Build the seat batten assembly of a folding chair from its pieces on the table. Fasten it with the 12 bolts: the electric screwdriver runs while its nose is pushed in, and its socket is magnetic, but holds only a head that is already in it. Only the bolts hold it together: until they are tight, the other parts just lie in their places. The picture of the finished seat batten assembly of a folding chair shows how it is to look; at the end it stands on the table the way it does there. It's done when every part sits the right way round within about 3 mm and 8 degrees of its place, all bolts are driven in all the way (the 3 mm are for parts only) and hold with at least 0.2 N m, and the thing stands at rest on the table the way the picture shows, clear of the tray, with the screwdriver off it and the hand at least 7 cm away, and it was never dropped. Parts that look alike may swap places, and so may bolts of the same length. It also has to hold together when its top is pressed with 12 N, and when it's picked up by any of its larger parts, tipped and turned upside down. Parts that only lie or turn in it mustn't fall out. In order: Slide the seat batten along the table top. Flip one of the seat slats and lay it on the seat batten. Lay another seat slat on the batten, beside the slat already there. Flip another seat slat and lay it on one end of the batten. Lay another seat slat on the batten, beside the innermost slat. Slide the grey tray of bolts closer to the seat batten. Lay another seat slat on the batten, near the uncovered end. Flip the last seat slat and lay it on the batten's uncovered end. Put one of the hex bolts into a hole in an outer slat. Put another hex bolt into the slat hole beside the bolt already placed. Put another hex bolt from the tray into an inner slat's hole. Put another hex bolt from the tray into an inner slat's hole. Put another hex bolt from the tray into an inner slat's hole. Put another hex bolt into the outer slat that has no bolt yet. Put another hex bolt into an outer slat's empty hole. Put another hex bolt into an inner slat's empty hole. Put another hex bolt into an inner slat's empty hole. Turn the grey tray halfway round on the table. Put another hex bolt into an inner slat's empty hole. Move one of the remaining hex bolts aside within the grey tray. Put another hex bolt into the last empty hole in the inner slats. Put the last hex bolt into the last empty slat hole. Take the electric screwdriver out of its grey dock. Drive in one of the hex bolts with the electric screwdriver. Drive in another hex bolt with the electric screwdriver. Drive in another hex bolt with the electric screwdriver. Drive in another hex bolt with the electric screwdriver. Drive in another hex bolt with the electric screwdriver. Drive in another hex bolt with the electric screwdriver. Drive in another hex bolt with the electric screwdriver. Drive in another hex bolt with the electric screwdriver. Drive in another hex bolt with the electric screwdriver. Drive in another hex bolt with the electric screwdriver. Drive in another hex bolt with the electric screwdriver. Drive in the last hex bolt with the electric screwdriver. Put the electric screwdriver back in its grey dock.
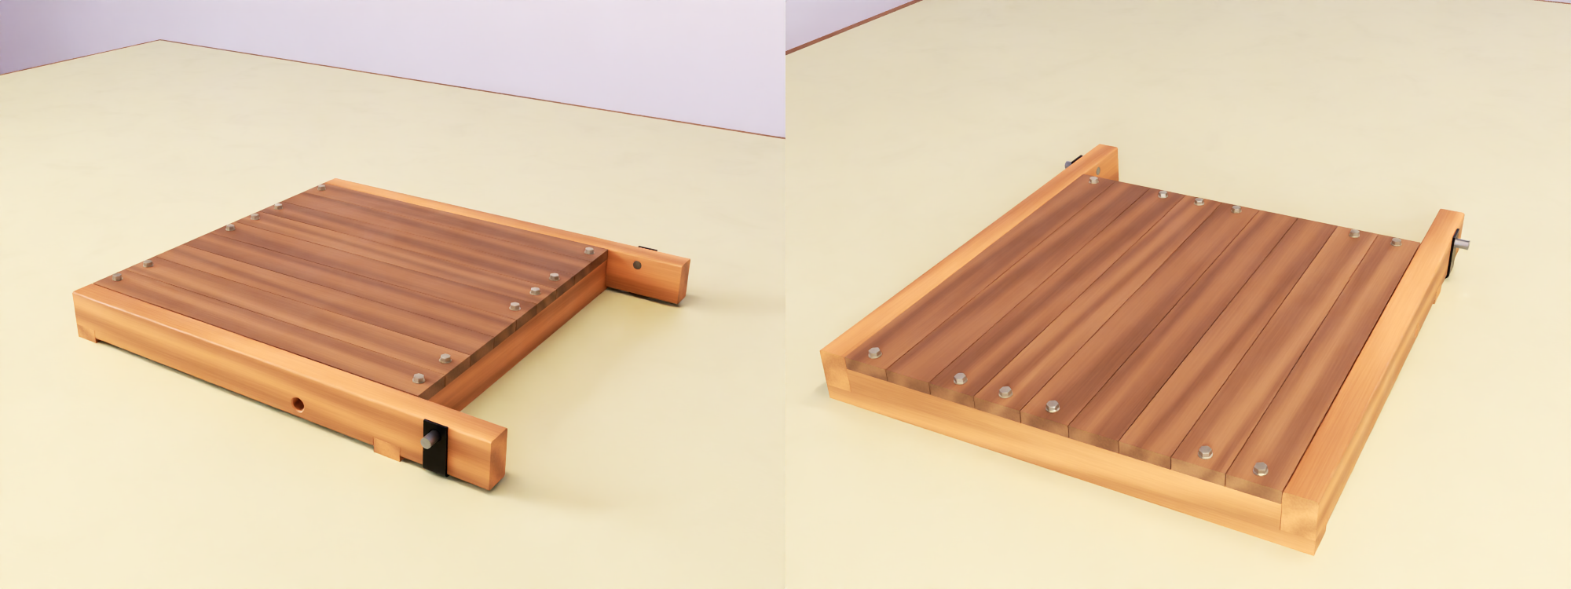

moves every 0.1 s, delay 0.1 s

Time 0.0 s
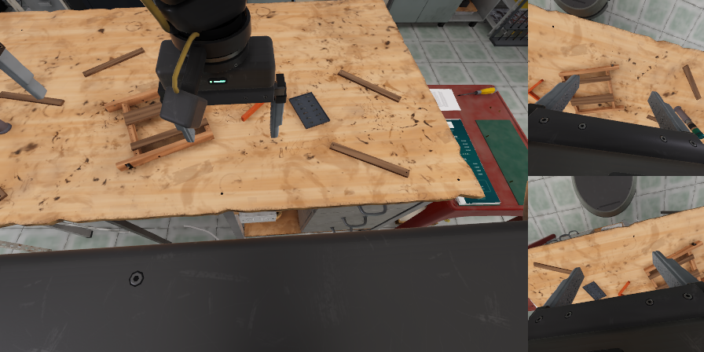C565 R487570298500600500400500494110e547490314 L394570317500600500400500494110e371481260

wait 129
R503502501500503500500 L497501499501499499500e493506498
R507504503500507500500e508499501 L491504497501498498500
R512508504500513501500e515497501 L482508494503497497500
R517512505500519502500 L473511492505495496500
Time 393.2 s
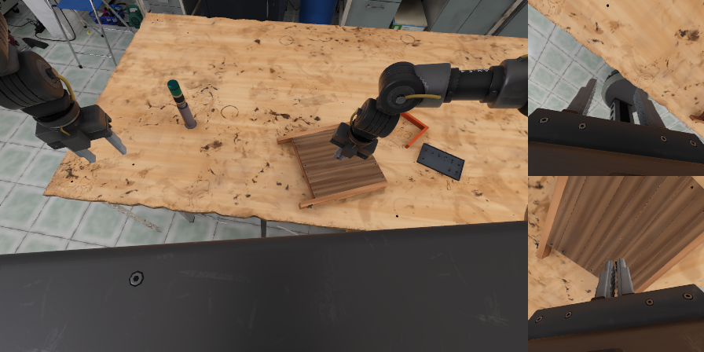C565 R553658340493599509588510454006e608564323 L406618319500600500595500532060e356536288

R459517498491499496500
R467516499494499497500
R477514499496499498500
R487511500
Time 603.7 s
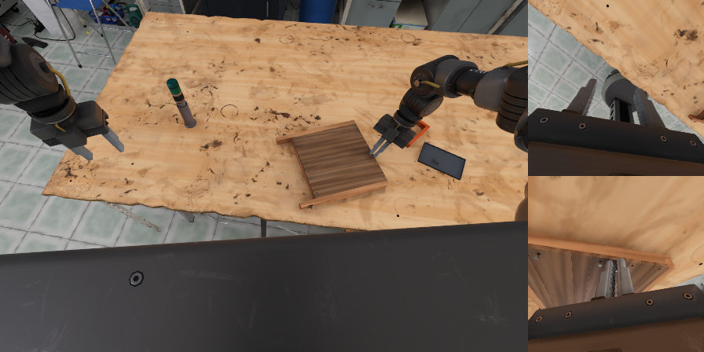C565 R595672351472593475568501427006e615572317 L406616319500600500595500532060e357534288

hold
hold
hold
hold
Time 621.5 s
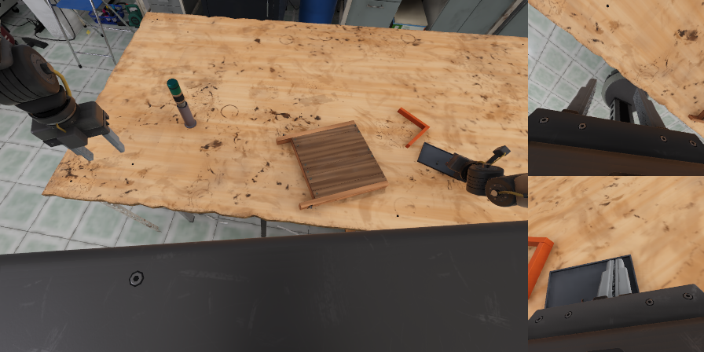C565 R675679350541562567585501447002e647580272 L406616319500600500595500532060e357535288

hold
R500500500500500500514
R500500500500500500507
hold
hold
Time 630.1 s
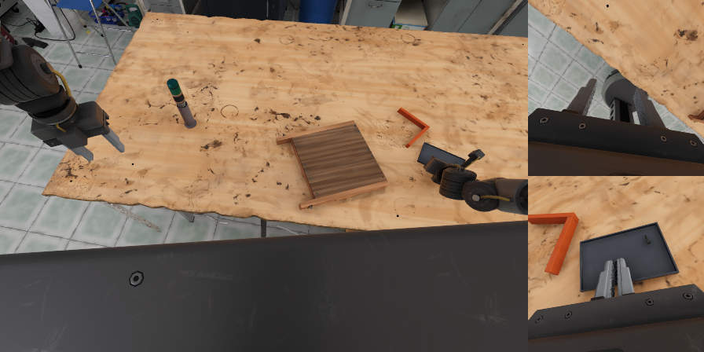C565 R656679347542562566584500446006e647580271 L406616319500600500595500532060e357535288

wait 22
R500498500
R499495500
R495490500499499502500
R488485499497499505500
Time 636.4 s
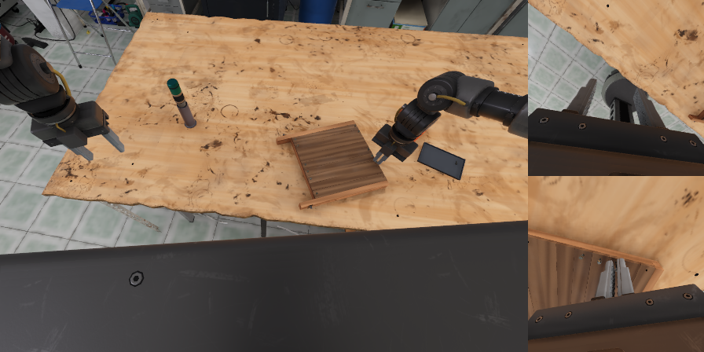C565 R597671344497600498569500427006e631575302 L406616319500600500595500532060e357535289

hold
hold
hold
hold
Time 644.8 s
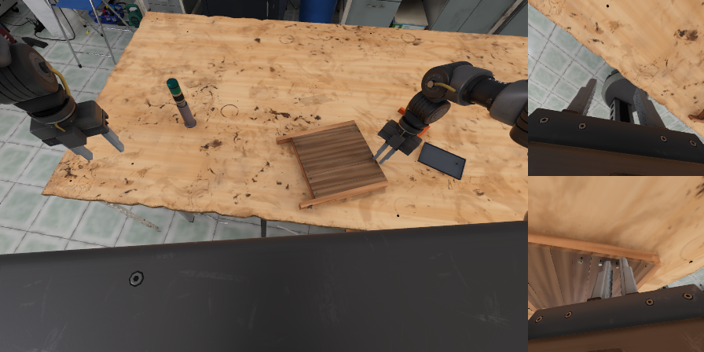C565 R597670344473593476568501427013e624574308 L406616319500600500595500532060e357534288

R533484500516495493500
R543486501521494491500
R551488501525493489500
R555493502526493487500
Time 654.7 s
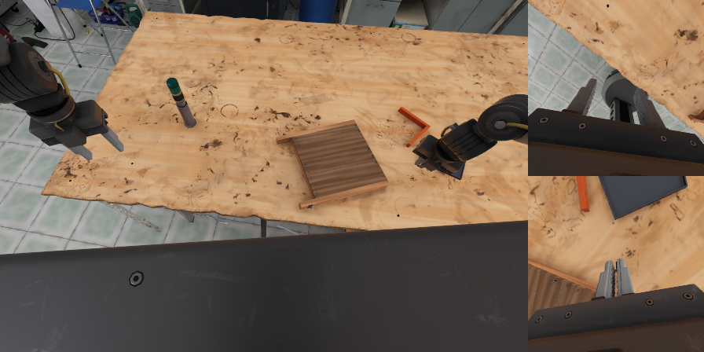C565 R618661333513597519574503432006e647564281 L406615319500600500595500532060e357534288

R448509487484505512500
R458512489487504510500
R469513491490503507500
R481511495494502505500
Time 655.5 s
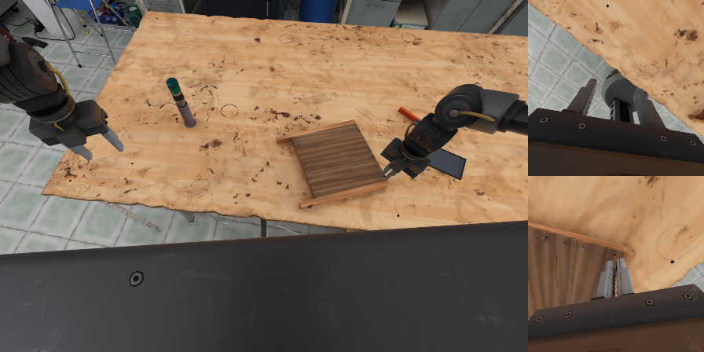C565 R598667328497600498569500427006e639571292 L406615319500600500595500532060e357534288

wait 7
R501501501
R502502502
R503503503
R504503504
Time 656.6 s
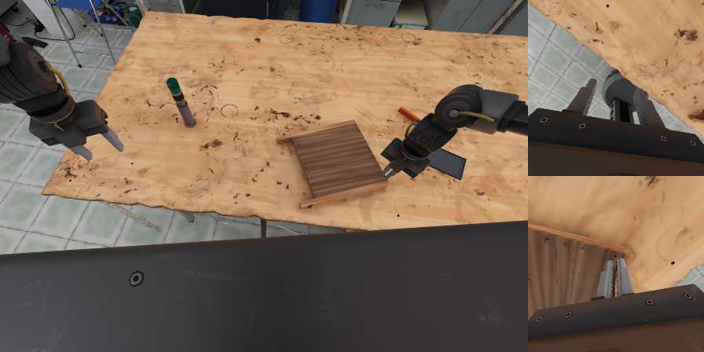C565 R598668329497600498569500427006e639571292 L406615319500600500595500532060e357534288

R504503504
R503503503500501500500
R502503502
R502504502
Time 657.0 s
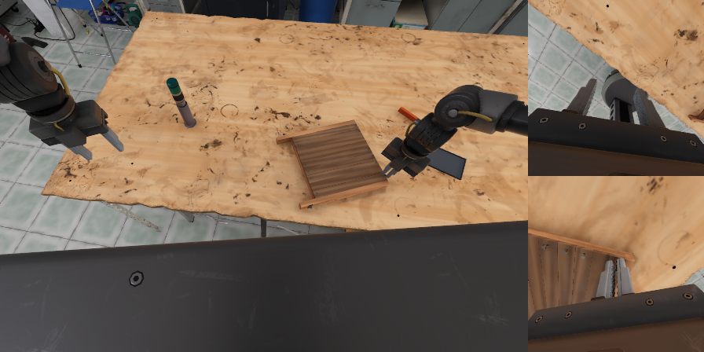C565 R600669330497600498568500427006e639572293 L406615319500600500595500532060e357534288

R501504502
R500504501
R500500500
hold
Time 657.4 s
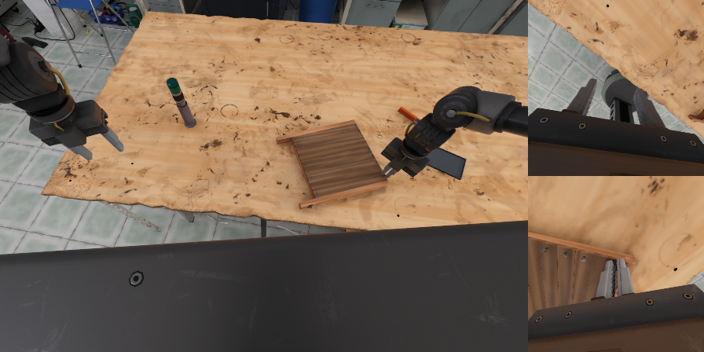C565 R600670331497600498568500427006e639572293 L406615319500600500595500532060e357534288

hold
hold
hold
hold
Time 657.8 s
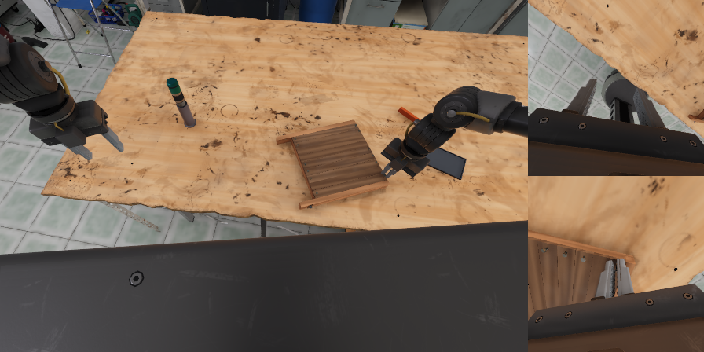C565 R600670331497600498568500427006e639572293 L406615319500600500595500532060e357534288

hold
R500500501
R500501500
R499501500500499500500
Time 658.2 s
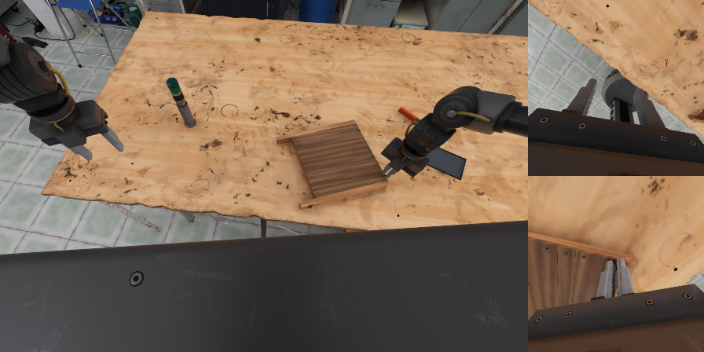C565 R600670331497600498568500427006e638572293 L406615319500600500595500532060e357534288

R499501499
R499502498
R499502498
R498502497
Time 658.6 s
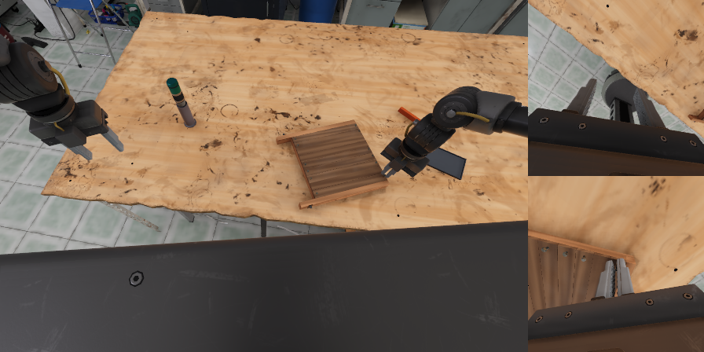C565 R600670331497600498569501427006e639572293 L406615319500600500595500532060e357534288

R498502496
R498502496499500501500
R499502497497500503500
R500502499494500506500
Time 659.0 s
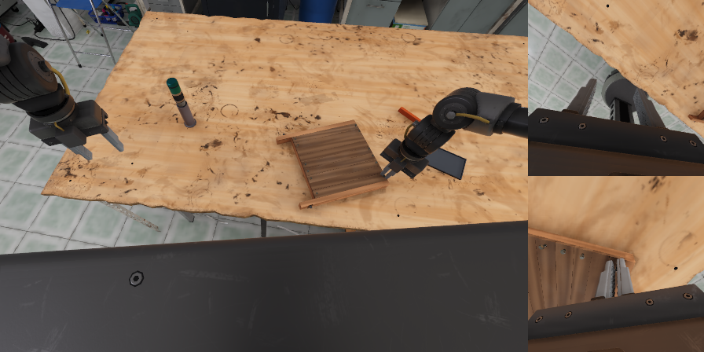C565 R599670330495600497568501427006e639572293 L406615319500600500595500532060e357534288

R500502500490500509500
R501502500488500512500
R501502500487500513500
R502501500488500512500
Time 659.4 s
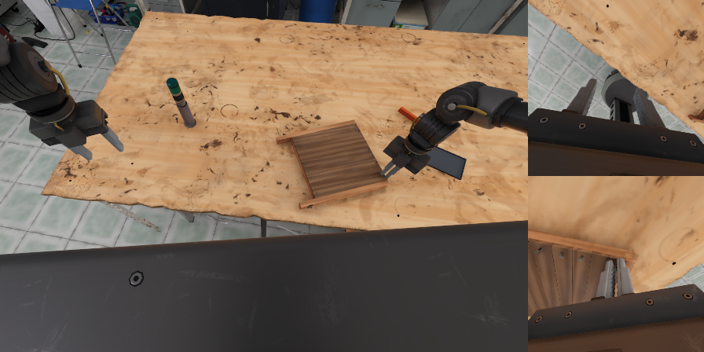C565 R600671330479596481568501427006e636573296 L406615319500600500595500532060e357534288

R501501500492500507500
hold
hold
hold
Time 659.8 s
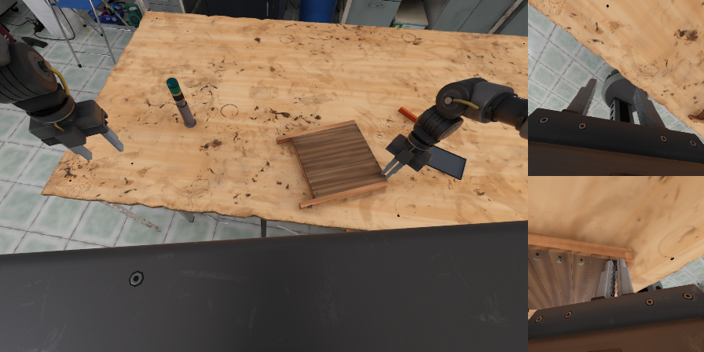C565 R600671330473593474568500427006e634574298 L406615319500600500595500532060e357534288

hold
hold
R500501500
R500503500
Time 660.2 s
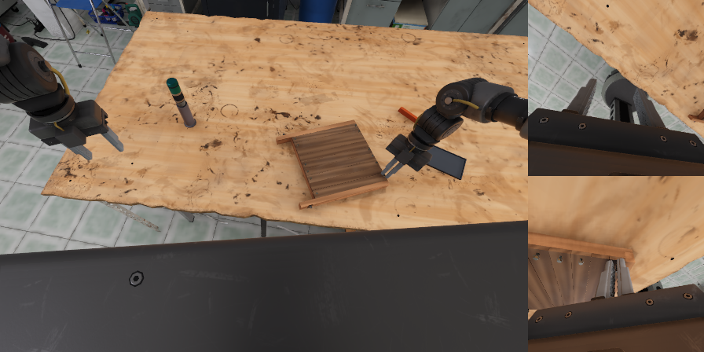C565 R600671330473593475568500427006e634575298 L406615319500600500595500532060e357534288

hold
hold
hold
R500500499500500501514
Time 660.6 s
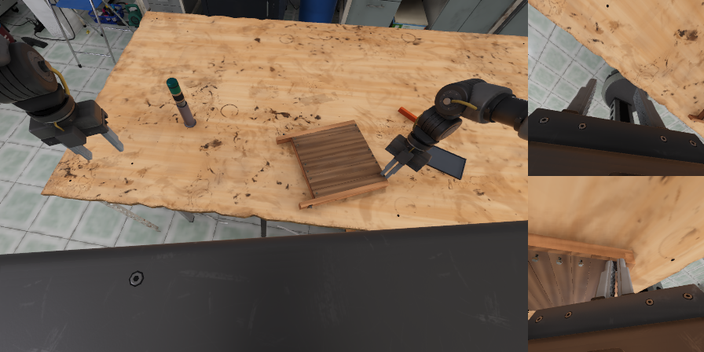C565 R600672330473593475568500427006e633575299 L406615319500600500595500532060e357534288

R500500499500500501507
hold
R500500500
hold
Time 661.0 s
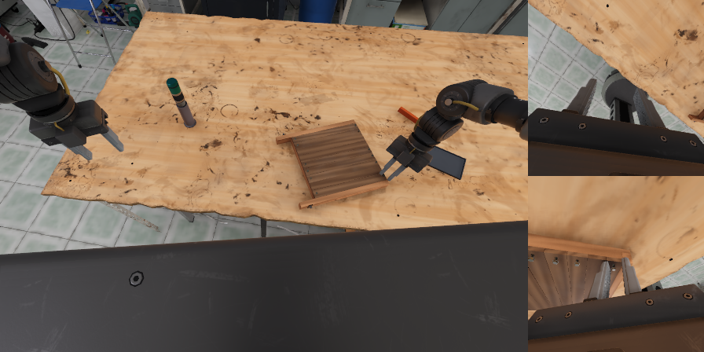C565 R600672330472593475568501427013e634575298 L406615319500600500595500532060e357534288

hold
hold
hold
hold
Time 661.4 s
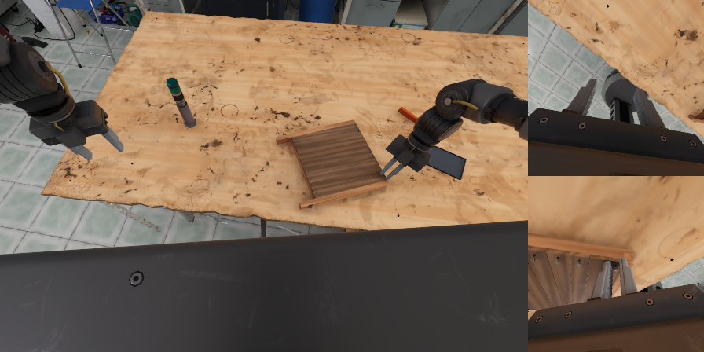C565 R600672330472593474568500427013e634575298 L406615319500600500595500532060e357534288

hold
hold
hold
hold
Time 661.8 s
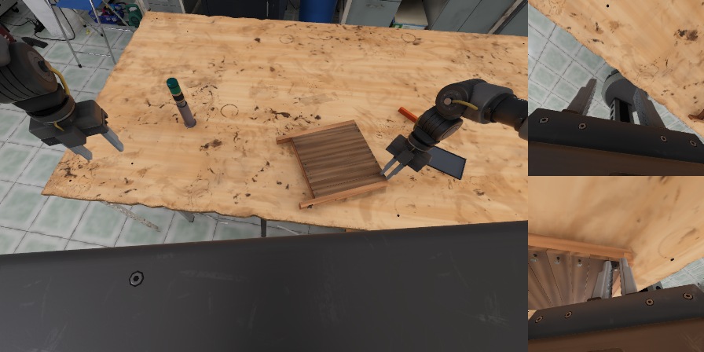C565 R600672330472592474568500427013e633575298 L406615319500600500595500532060e357534288

hold
hold
hold
hold
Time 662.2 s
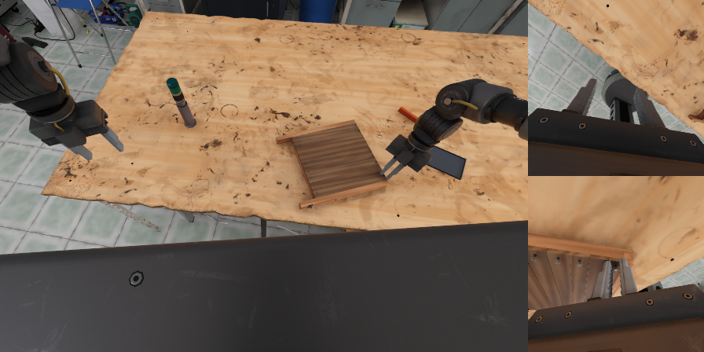C565 R600672330472592474568500427013e633575298 L406615319500600500595500532060e357534288

hold
hold
hold
hold
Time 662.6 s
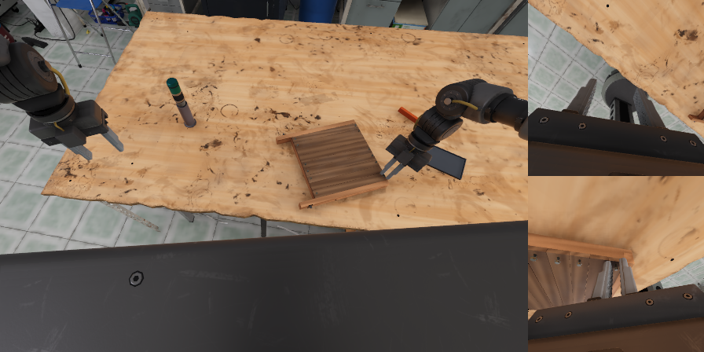C565 R600672330472592474568500427013e633575298 L406615319500600500595500532060e357534288

hold
hold
hold
hold
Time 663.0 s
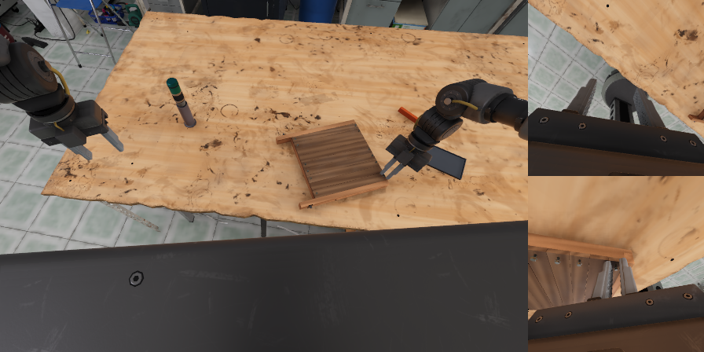C565 R600672330472592474568500427013e633575298 L406615319500600500595500532060e357534288

hold
hold
hold
hold
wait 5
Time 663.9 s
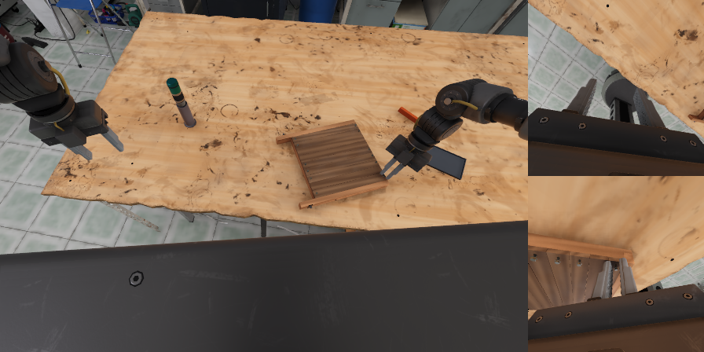C565 R600672330472592474568500427013e633575298 L406615319500600500595500532060e357534288

hold
hold
hold
hold
hold
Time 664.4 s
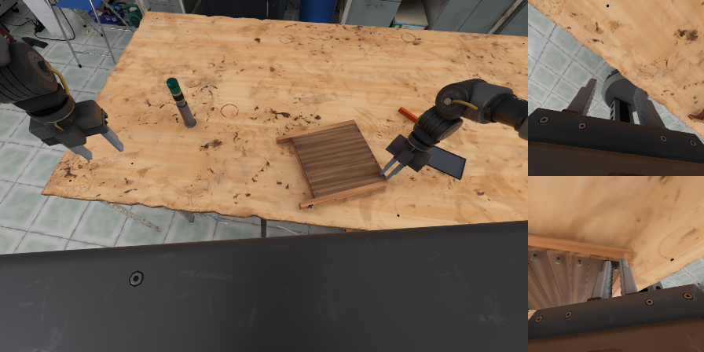C565 R600672330472592474568500427013e633575299 L406615319500600500595500532060e357534288

hold
hold
hold
hold
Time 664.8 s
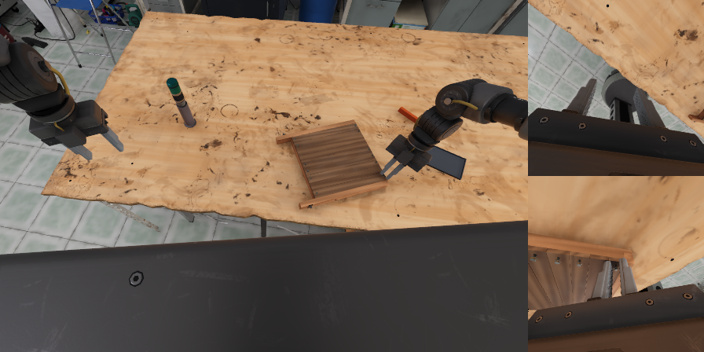C565 R600672330472592474568500427013e633575299 L406615319500600500595500532060e357534288

hold
hold
hold
hold
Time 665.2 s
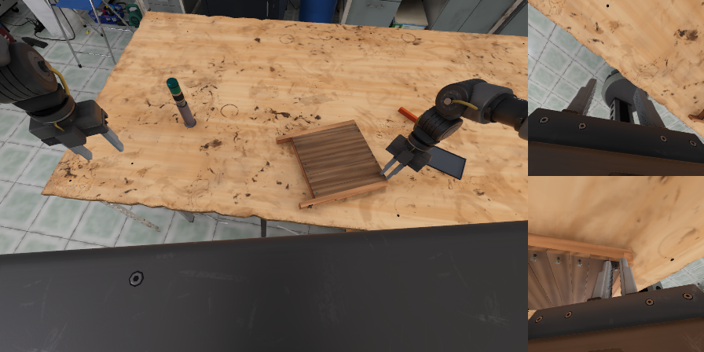C565 R600672330472592474568500427013e633575299 L406615319500600500595500532060e357534288

hold
hold
hold
hold
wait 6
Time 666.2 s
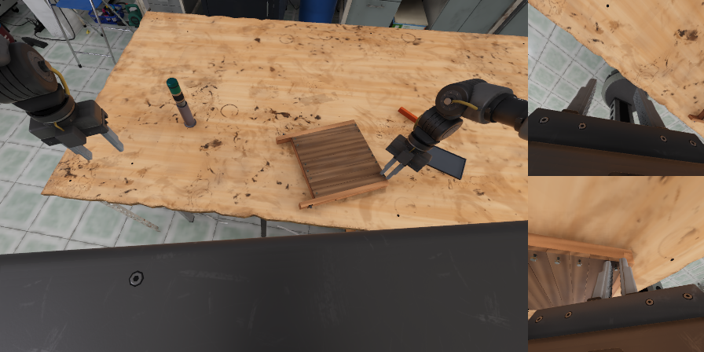C565 R600672330472592474568500427013e633575299 L406615319500600500595500532060e357534288

hold
hold
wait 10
R500499500
R500496501
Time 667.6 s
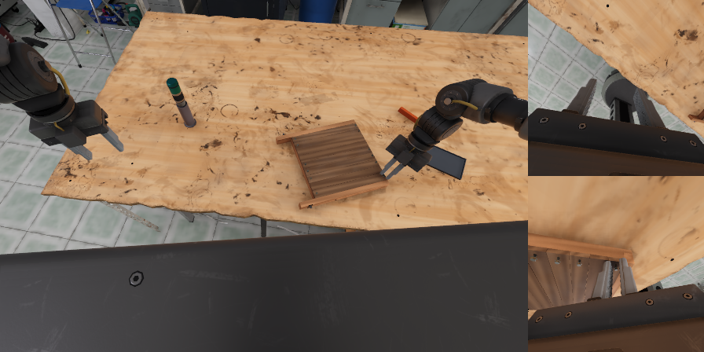C565 R600672330472592474568500427013e634575298 L406615319500600500595500532060e357534288

R499491501501499500500
R495483499503496498500
R490475497505492497500e508482497
R484468497508486496500
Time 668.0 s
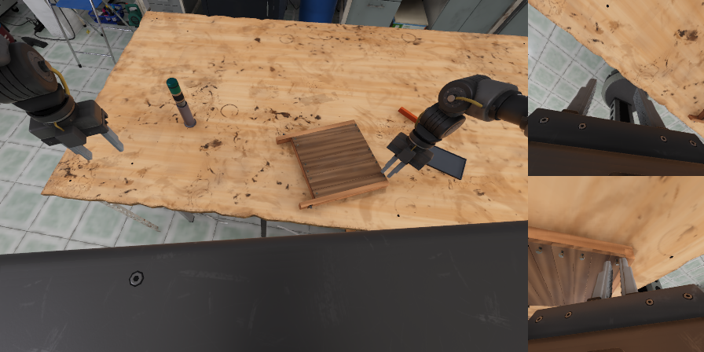C565 R599668330473593476570501429013e635573297 L406615319500600500595500532060e356534288

R478463499510481494500e503471505
R473460500513477493500e498465512
R472459500513475492500e494464515
R475461499512477493500e492467515
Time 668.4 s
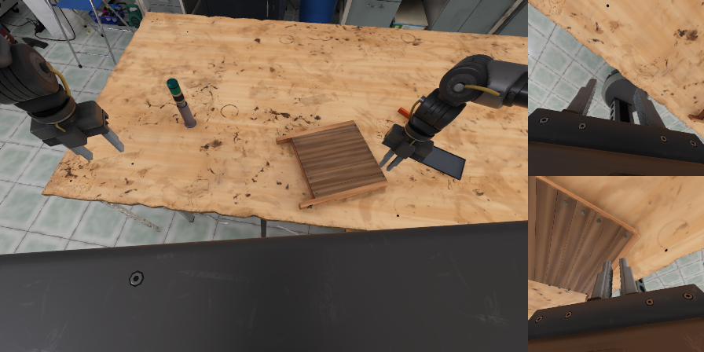C565 R589652330489598487588504453013e636558301 L406616319500600500595500532060e357535288

R480467498511480494500e490469514
R486478499507486496500e490474512
R490486500505491497500e491480510 Le500501500
R495496499
